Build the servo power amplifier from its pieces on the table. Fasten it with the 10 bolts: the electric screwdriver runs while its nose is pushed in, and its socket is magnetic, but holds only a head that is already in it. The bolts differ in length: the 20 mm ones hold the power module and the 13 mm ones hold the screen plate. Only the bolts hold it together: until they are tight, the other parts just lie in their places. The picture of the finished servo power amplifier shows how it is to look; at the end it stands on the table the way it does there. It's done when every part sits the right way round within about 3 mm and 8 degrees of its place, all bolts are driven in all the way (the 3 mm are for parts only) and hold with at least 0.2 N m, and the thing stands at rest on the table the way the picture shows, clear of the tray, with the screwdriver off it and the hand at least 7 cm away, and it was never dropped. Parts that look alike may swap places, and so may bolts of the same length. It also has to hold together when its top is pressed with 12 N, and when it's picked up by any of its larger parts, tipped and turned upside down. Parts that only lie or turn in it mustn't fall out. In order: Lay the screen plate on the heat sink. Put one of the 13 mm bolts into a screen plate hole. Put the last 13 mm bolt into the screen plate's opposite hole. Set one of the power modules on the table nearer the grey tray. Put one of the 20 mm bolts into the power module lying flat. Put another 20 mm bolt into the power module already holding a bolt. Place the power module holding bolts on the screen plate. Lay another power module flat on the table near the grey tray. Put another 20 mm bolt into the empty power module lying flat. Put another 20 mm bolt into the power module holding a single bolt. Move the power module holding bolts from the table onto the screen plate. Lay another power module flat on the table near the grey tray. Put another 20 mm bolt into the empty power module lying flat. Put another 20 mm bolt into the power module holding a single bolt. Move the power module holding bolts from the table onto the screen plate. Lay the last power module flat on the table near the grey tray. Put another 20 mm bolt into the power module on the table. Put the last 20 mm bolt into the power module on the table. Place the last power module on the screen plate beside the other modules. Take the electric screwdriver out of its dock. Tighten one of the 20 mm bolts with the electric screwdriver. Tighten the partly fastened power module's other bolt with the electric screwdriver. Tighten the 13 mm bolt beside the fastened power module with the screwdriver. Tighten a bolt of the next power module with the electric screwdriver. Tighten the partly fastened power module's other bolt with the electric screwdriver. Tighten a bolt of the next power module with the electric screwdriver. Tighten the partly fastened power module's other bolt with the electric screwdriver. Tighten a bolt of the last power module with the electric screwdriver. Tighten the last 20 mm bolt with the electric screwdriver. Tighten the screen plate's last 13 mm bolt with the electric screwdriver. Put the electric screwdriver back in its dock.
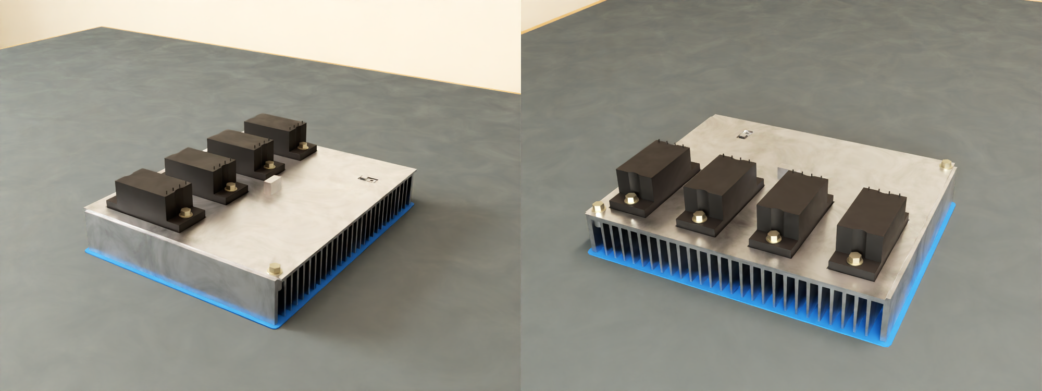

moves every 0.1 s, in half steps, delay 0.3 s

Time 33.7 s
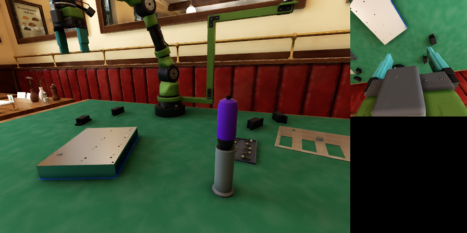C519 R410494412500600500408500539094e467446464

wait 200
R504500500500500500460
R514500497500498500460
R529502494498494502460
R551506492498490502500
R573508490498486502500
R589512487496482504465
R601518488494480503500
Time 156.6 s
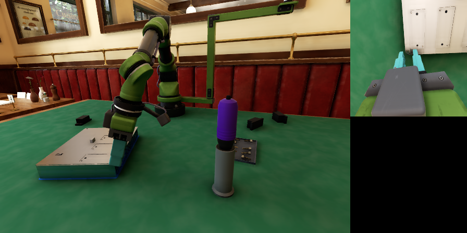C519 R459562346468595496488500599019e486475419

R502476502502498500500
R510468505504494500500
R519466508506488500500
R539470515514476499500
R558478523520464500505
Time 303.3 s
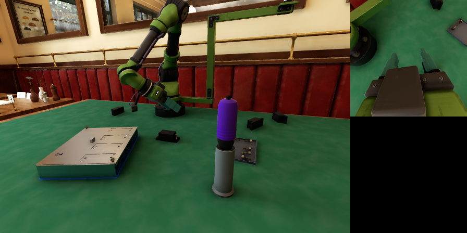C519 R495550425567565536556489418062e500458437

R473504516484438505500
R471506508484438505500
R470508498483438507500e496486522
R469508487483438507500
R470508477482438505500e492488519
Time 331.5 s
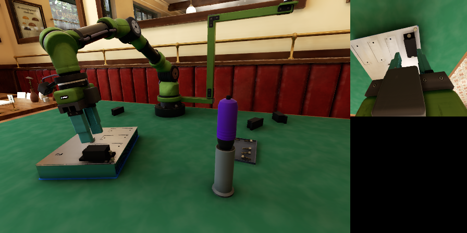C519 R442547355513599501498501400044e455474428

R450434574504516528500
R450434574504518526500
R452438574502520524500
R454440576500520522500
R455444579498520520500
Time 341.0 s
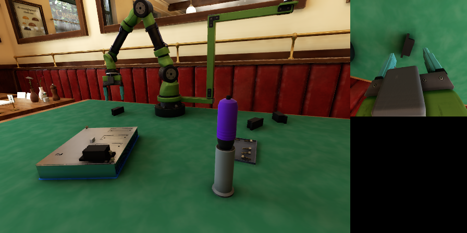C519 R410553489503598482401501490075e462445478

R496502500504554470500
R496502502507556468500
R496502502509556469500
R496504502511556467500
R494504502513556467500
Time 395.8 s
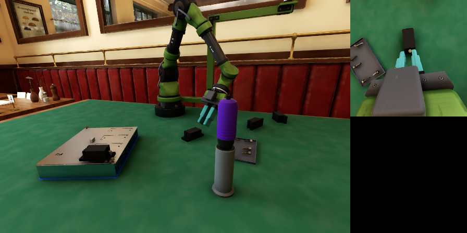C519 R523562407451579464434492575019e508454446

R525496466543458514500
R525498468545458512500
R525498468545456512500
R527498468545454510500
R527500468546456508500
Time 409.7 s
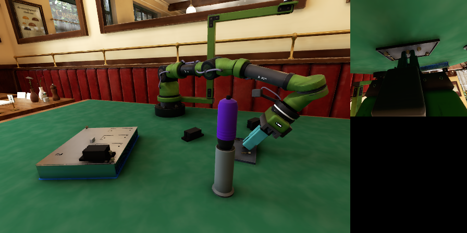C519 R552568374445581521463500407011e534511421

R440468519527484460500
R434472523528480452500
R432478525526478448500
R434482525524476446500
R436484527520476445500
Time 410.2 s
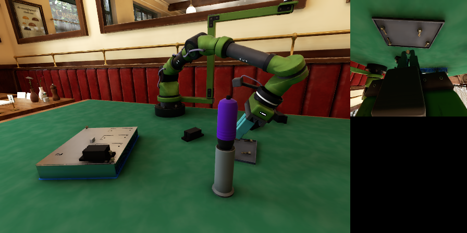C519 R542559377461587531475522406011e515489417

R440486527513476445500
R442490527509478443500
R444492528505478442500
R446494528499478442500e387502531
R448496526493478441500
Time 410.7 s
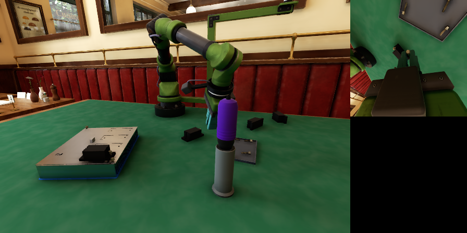C519 R524555384499590544515543411011e482475419

R450498526491480441500
R456500523488484447500
R464504519488488455500
R475504514490490469500
R485504509493494481500
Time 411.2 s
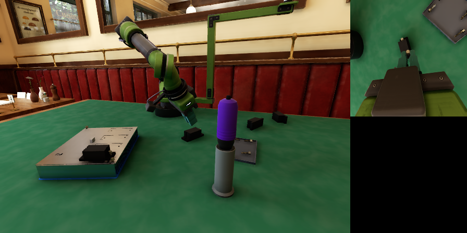C519 R509553392538581545552522418011e453476428

R494504505497498492500
R498502502
hold
hold
hold
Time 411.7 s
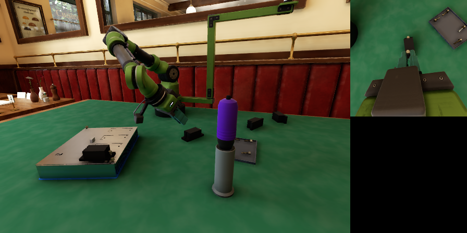C519 R504554395555572543561500421011e440481434

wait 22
R500506500
R500514500
R502526500
R502536500
R502542500
R502540498
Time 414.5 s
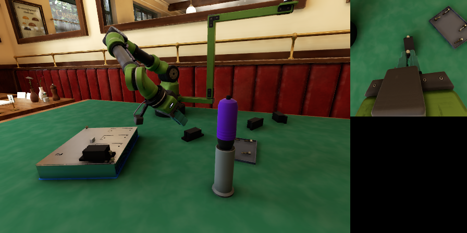C519 R503556395555572543561500421011e440482434

R502530498
R500522498
R498512498
R500506498
hold
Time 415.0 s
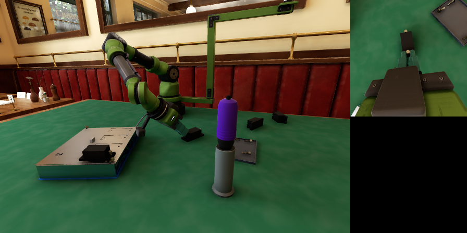C519 R504566395555572543561500421011e439487430

hold
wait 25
R500500502
R500502502
R500504500
R500506500
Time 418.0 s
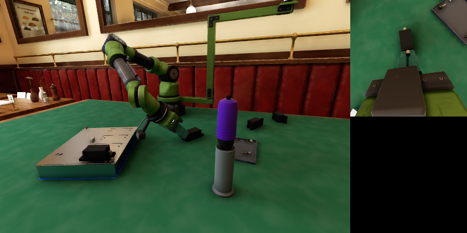C519 R504567395555572543561500421011e439489430

R500506500
R500504500
R500502500
hold
hold
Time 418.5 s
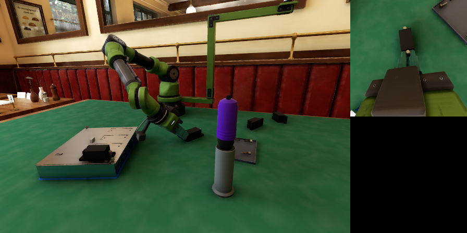C519 R504569395555572543561500421011e439489430

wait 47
R500502500
R500504500
R500504500
R500504500500500500514
R500502500500500500508
hold
hold
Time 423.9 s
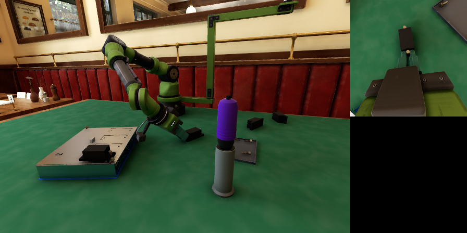C519 R504569395555572543561500421011e439490429

hold
hold
hold
hold
R500496500
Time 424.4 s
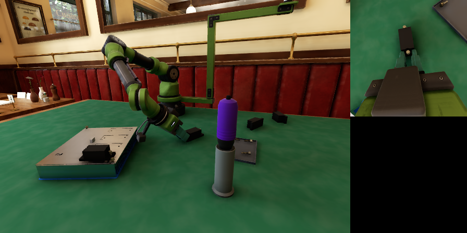C519 R504570395555572543561500421019e439490429

R500488500
R498482500
R498474500498500502500
R502468500496500506500
R508468505491500515500
R513472511484498527540
R523478518475498536540
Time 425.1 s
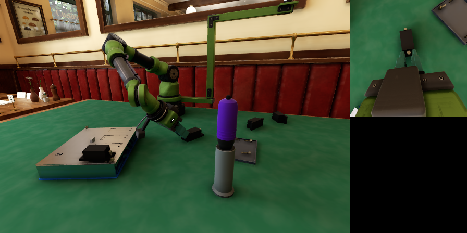C519 R504566395554572542561500421019e439487431

R528484520469500542540
R528490520469500538540
R523494516473500532540
R515498511480500524528
R509500507487500515500
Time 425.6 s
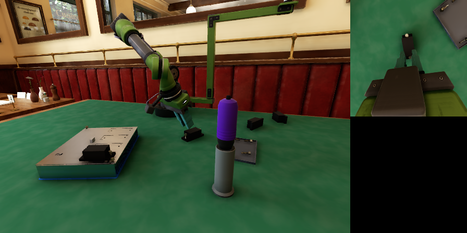C519 R508559398532591527561502421019e450468438

R504500502494500505500
R502500500
R500500500500500500500
hold
hold
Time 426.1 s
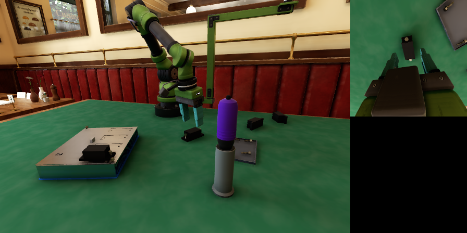C519 R512558401514598511561500421062e462457443

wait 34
R500504500500500500488
R500510500
R502522502
R502534502
R500540500
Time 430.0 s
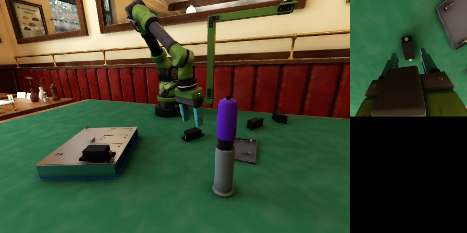C519 R512558401514598511561500421062e462457443

R500536500
R500528502
R500520502
R500514500
R498510498
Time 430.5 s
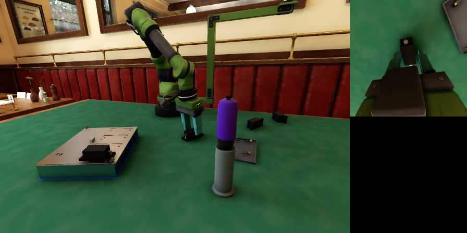C519 R512568401514598511561500421050e462461438

hold
R500502500
hold
R500500500500498502500
hold
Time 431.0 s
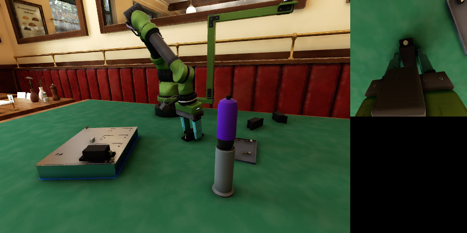C519 R512571401514598511561500421050e462463436

R500500500500500500500
hold
hold
hold
hold
hold
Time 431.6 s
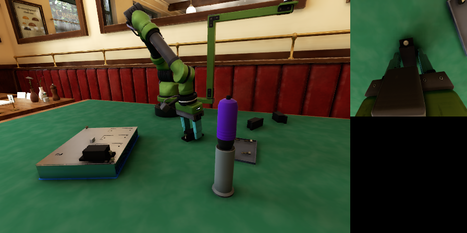C519 R512571401513599511562500421050e462463436

hold
hold
hold
hold
hold
hold
hold
hold
hold
R500500500500500500460
R500500500500500500460
R500500500500500500460
R500500500500500500460
R500500500500500500466
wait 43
R500498500
R500494500
R500486500
R500478500
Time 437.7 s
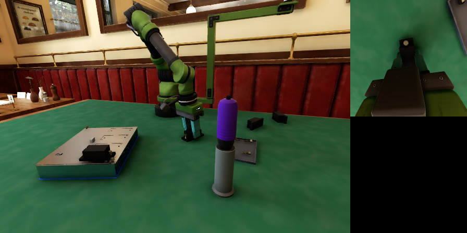C519 R512571401513599511562500421033e462463436

R498472498500502500500
R496466496500506500500e494488520
R493464493502516502500
R487466491502530504500
R481472488502542506500
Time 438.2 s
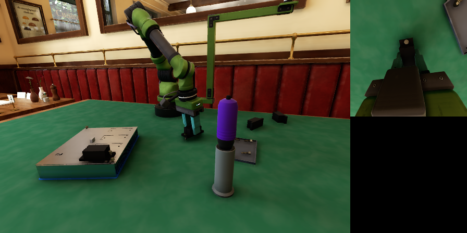C519 R512566401513599510561500421033e462460438

R475476484503554508500
R472480480503560510500
R472484480503560508500
R469486481503562508500
R469486481501562508500
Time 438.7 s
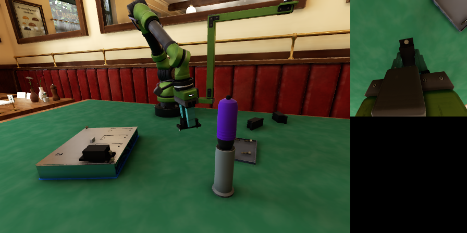C519 R508558398512599508533504406033e464455445

R469486481501562508500
R469488481501562508500
R470490479501562508500
R468490479502562506500
R467490481500562506500
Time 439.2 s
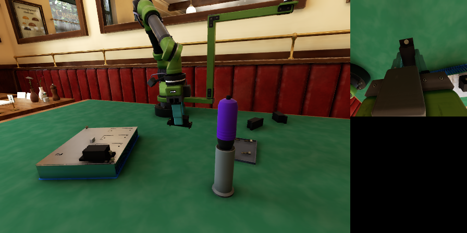C519 R500554393508600504474506404033e468452448

R467492481500562506500
R465494481500562506500
R464494479500562506500
R462494479498562506500
R462494479498562506500
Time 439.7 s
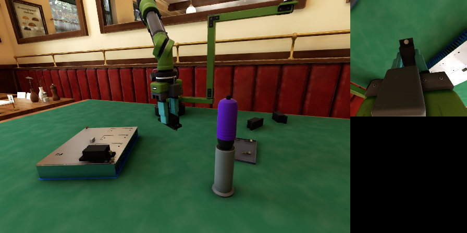C519 R491551388503600501424503435033e471451449

R460494479498562506500
R459494481498562506500
R459496483498562506500e495506492
R459496481496562506500
R457498480496562504500
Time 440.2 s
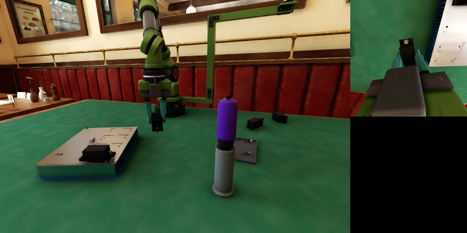C519 R481550382498600499401498489033e473451448

R457498480496562504500
R455498480494562505500
R455500480494562505500
R453500480494562505500
R451500482494564505500
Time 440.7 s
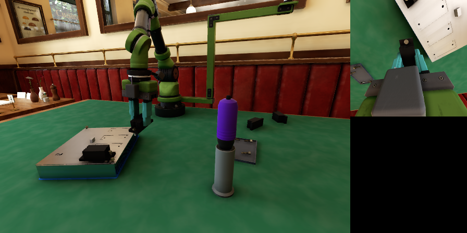C519 R469549377493600499412494546033e472453445

R453500482494562505500
R453504484492562505500
R453508484492558505500
R455514484494554503500
R463518487494544503500
